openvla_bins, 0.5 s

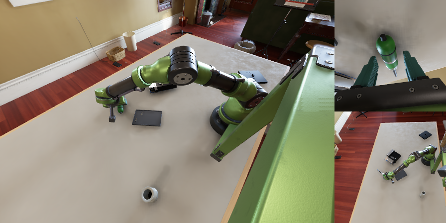R -266 -44 661, -15 7 99, -96 21 -16, 56. Camera 537, 0 -59 -81

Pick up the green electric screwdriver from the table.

127 129 138 128 128 128 42
